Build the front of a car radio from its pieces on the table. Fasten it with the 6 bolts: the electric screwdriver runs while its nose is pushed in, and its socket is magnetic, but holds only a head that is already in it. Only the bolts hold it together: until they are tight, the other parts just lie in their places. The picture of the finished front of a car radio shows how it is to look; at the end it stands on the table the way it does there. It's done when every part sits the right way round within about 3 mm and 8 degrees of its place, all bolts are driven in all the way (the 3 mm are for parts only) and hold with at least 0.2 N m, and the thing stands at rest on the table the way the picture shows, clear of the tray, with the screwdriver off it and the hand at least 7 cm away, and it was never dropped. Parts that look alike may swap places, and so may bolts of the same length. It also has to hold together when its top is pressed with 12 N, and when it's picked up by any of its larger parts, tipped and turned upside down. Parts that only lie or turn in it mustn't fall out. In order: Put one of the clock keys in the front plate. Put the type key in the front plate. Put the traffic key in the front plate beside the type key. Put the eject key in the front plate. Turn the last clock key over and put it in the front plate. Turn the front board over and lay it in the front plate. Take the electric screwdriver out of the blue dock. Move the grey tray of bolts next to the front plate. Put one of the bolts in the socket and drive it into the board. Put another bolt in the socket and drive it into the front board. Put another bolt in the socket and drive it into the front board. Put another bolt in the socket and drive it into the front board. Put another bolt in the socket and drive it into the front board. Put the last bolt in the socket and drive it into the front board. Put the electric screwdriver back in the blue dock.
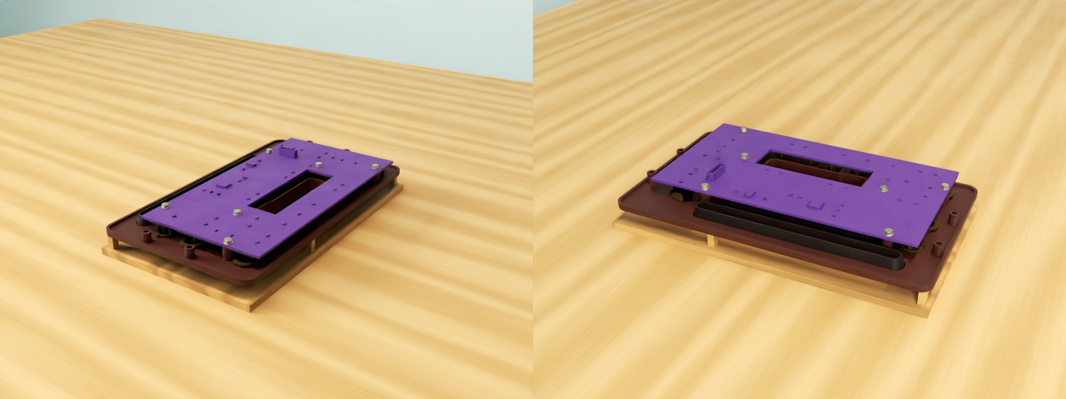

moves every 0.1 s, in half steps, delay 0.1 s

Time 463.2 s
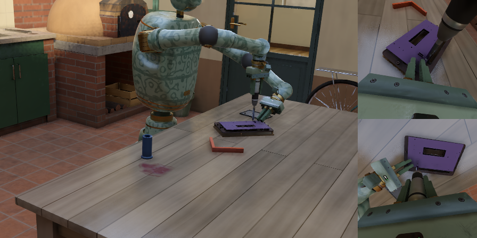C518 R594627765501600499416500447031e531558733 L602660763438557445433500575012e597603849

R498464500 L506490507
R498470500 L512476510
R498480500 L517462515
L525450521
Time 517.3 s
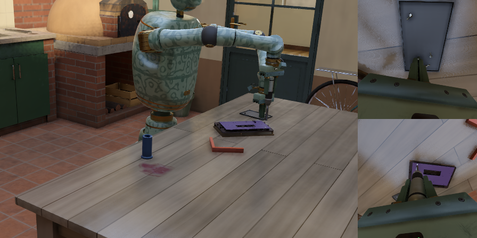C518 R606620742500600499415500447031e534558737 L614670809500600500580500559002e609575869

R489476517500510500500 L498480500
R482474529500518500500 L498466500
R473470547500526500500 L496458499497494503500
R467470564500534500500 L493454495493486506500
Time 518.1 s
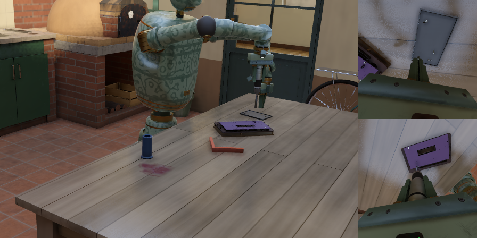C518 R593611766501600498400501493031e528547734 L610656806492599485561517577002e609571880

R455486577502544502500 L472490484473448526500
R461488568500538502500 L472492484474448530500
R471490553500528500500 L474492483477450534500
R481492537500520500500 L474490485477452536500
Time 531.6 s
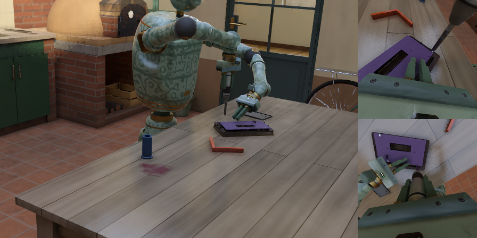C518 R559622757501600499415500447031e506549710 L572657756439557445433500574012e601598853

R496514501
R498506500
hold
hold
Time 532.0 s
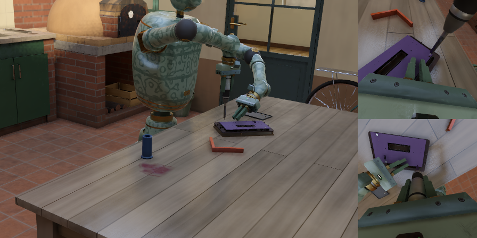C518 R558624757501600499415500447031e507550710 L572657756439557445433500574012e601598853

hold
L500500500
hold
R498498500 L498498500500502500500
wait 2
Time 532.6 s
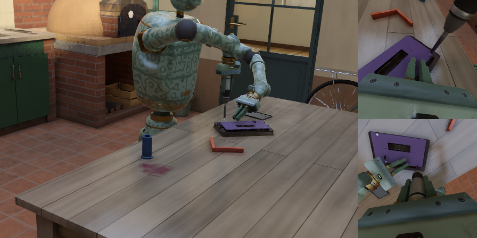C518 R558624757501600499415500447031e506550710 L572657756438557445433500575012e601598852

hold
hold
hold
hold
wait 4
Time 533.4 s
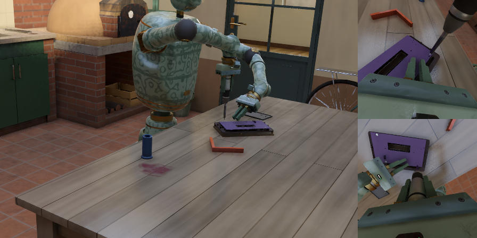C518 R558624757501600499415500447031e506550710 L572657756438557445433500575012e601598852

hold
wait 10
R498502500
R498506502
R498506502
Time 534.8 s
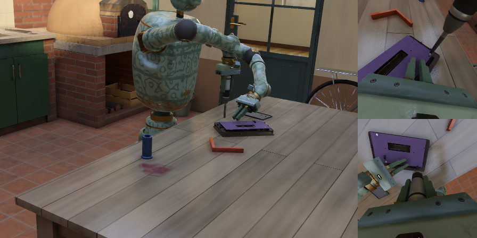C518 R558625756501600499415500447031e507550710 L572657756438557445433500575012e601598852

R498506502
R498506502
R498504500
R498502500
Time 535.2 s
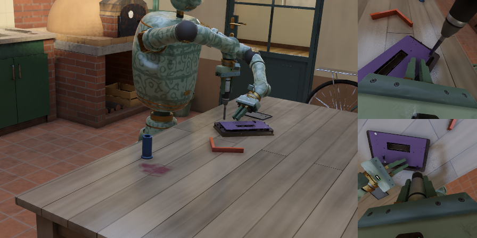C518 R558627757501600499415500447031e507552710 L572657756438557445433500575012e601598852

R500502500
R500502500
R500502502
hold
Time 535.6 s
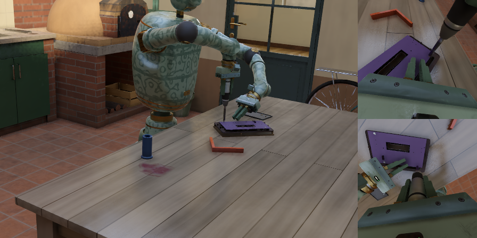C518 R558628757500600499415500447031e508552710 L572657756438557445433500575012e601598852

R500500500
R500498500
hold
hold
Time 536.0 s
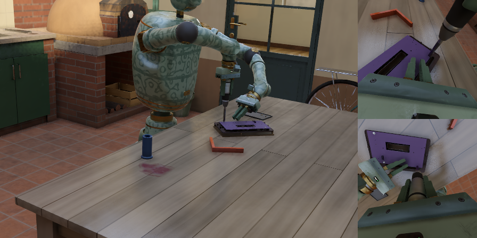C518 R558628757500600499415500447031e508553710 L572657756438557445433500575012e601598852

R498496502500500498500
R498500500
R500504500
R500510500
R500514502
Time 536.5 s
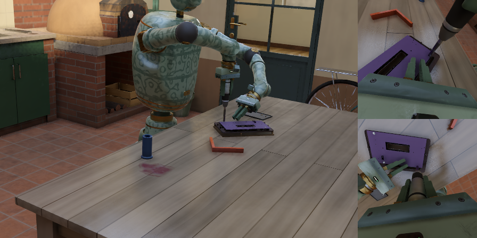C518 R558629757500600499415500447031e508553710 L572657756439557445433500575012e601598852

hold
hold
R500508500
L500500500
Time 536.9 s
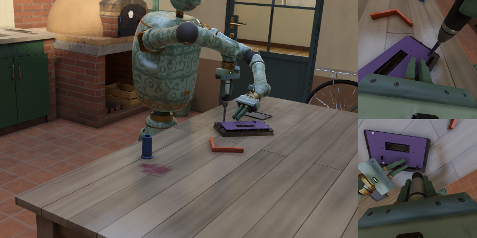C518 R558630757500600498415499447031e508553710 L571657756439557445433500575012e601598852

hold
R500508500
hold
hold
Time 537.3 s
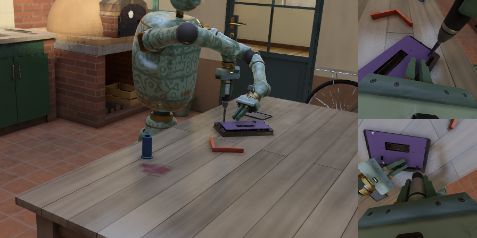C518 R558630757500600499415499447031e508553710 L571657756438557445433500575012e601598852

R500508500
hold
hold
R500508500
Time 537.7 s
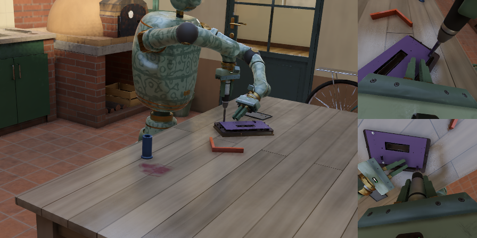C518 R558630757500600499415500447031e508553710 L571657756439557445433500575012e601598852

hold
R500508500
hold
R500508500
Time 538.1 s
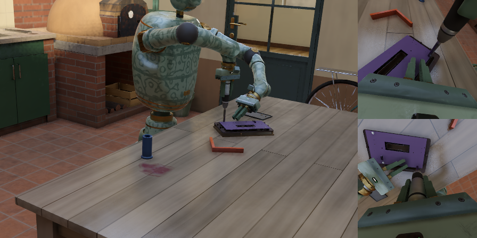C518 R558630757500600499415500447031e508554710 L571657756439557445433500575012e601598852

hold
R500508500
hold
R500508500
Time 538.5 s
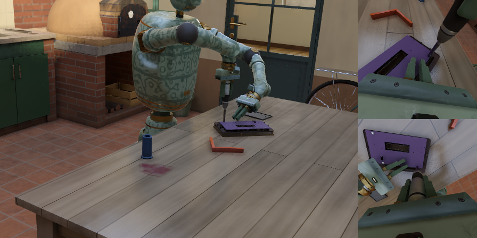C518 R558630757500600499415500447031e508554710 L571657756439557445433500575012e601598852

hold
R500508500
hold
R500508500
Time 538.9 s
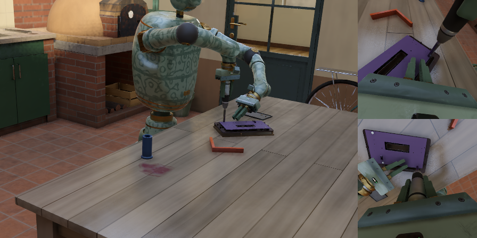C518 R558630757500600499415500447031e508554710 L571657756439557445433500575012e601598852

hold
hold
hold
R500510502
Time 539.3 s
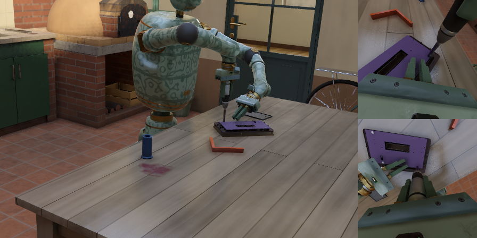C518 R558631757500600499415500447031e508554710 L571657756439557445433500575012e601598852

hold
hold
hold
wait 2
Re498520492
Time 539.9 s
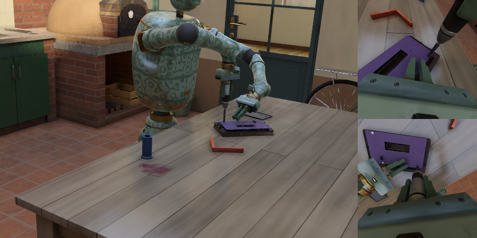C518 R558631757500600498415499447031e508554710 L571657756439557445433500575012e601598852

hold
hold
hold
hold
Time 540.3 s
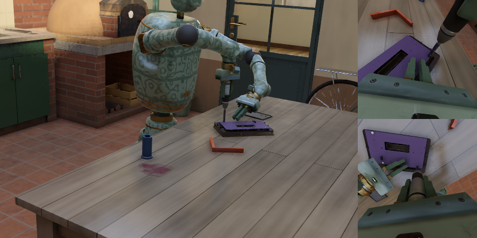C518 R558631757500600499415499447031e508555710 L572657756439557445433500575012e602598853

hold
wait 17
L500502500
L500504500
R500508500 L498508500
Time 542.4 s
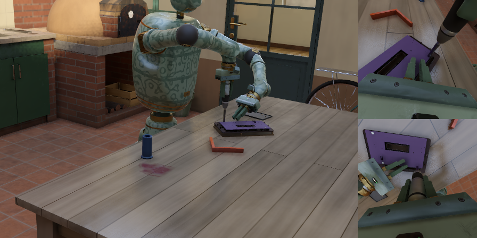C518 R558631757500600498415499447031e508555710 L571657756439557445433500575012e602598853

R500506500 L498512500
R500502500 L500512500
R500496500 L500508500
R500490502 L500506500
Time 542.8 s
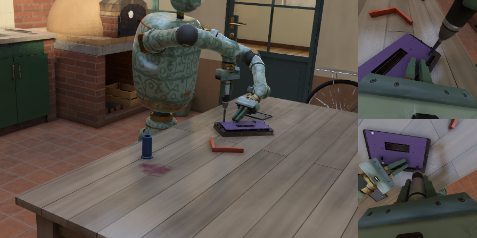C518 R558630757500600499415500447031e508555709 L571660756438557445434500575012e601600852

R500488502
R500482502
R498478502
R496474501 L499500504
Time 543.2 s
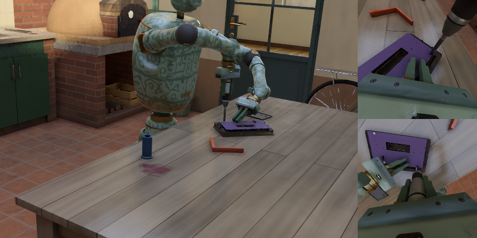C518 R558627757501600499415500447031e507553709 L572660755438556445433500575012e601601852

R498464498 L501494506
R500464500 L506484509
R500474502 L511470514
R498486502 L518458519
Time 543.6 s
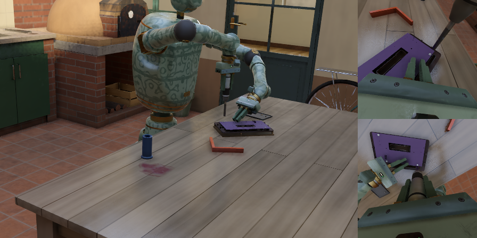C518 R558621757501600499415500447031e506550710 L573658757439557445433500575012e602598854

L528450525502500500500
L534454536508494500500
L538464545519488502512
L541482555533478503500
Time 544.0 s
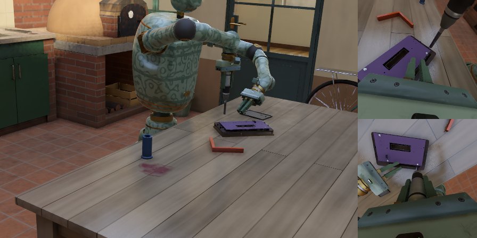C518 R558620757501600499415500447031e506549710 L578649762440558445432498573012e606592860

L542500562546468504500
L541508567552460503500e511428520
R500496500 L541510567553456501500
L539508567551454499500
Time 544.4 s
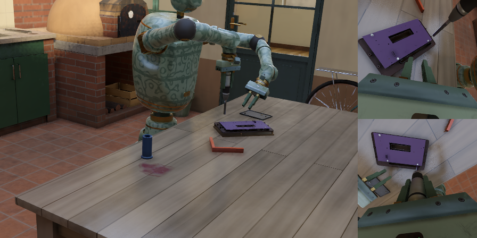C518 R558620757501600499415500447031e506549710 L589648777452575455415473546024e609574868

L540508571549452498500
L540508571548450496500e497444513
L540508571545448492500e498462517
L542508569543446489500e497478525
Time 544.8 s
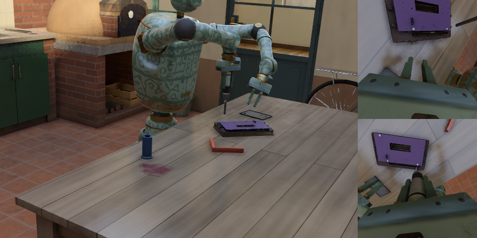C518 R558620757501600499415500447031e506550710 L597650793467589469406466500024e609563872

L543508568538444488500e500490527
L542508569536442486500e500498529
L541508567533442485500e500506529
L540508561529444481500e500510527
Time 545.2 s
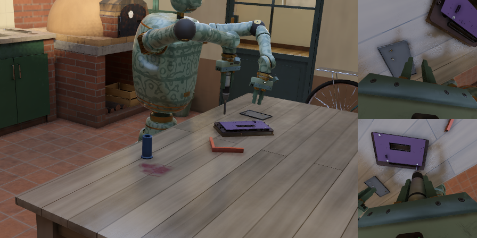C518 R558620757501600499415500447031e506550710 L606651806483597484412478458024e608562878

L535518558524450480500e502516518
L527528541517464486500
L513538522510482492500
L504536509505494495500
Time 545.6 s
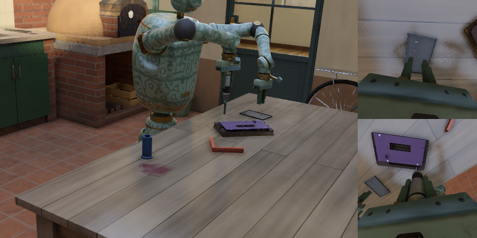C518 R558620757501600499415500447031e506550710 L613655818499600498432497426024e609564882

L499528504
L500516502
hold
R498498500
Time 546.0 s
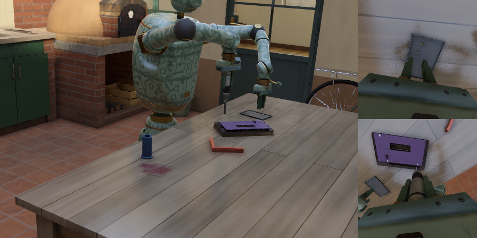C518 R558620757501600499415500447031e506550710 L614662819501600500435500424024e609568880

hold
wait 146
L498502500500498500486
L498510502
L498518502
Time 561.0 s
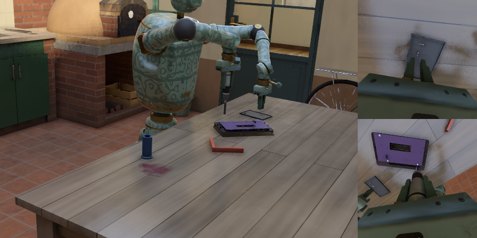C518 R558620757501600499415500447031e505550710 L614663819501600500435500424009e609568880

L498528502500498500500
L498530500
L498524500
L498514500
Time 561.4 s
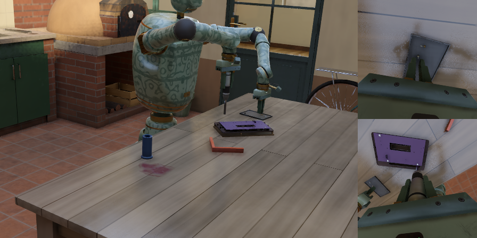C518 R558620757501600499415500447031e505550710 L614669819500600500436500423009e609572879

L500506502
L500504502e498514509
hold
hold
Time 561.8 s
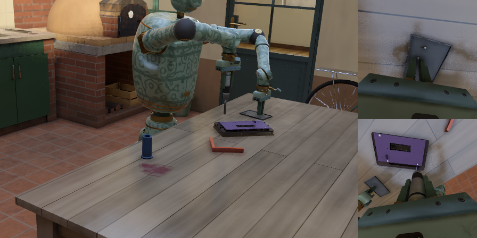C518 R558620757501600499415500447031e505549710 L614670820500600500436500423009e609574879

hold
L500500498
hold
hold
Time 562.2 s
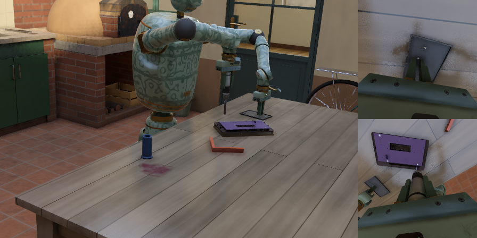C518 R558620757501600499415500447031e505549710 L614670819500600500436500423009e609575879

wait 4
L498498502500500500491
hold
hold
hold
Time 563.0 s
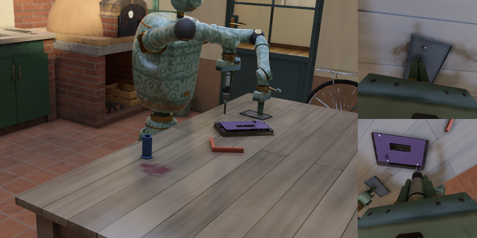C518 R558620757501600499415500447031e505549710 L614670820500600500436500423002e609575879

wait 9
R500494502 L500498500
R503488503500502500500 L500494500
R506482509500508500500 L498486498
R514478517500516500500 L498474500498500500500
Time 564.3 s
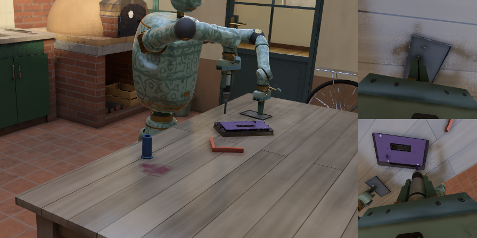C518 R559618758501600499414500449031e506548710 L614669819501600500436500423002e609574880

R527474529500528500500 L496462499496502501500
R540472542500540500500 L492454493493508504500
R551474554500550500500 L487452486485516505500
R559480563500556498500 L479458480473524508500
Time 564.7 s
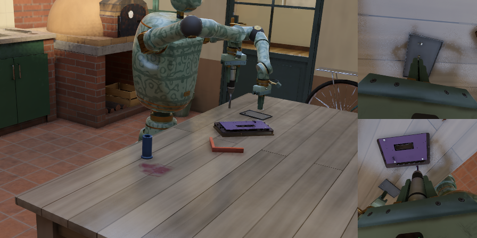C518 R567613767500600499403499477031e515547718 L612660818498600493431494428002e609569885

R559484565500558498500 L472468475465532510500
R554484562500554498500 L468478468457540509500
R546486551500544498500 L465486463450542507500
R535490537502532498500 L463488463448542505500
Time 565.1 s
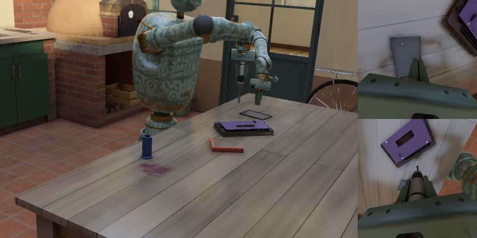C518 R578610779499600499401500513031e525547729 L607655812488594469417474452002e607572893

R524492524502520498500 L463486463447540501500
R513494512500510500500 L463486463444538498500
R505494505 L464486465441536494500
R502496502 L466486466439534491500
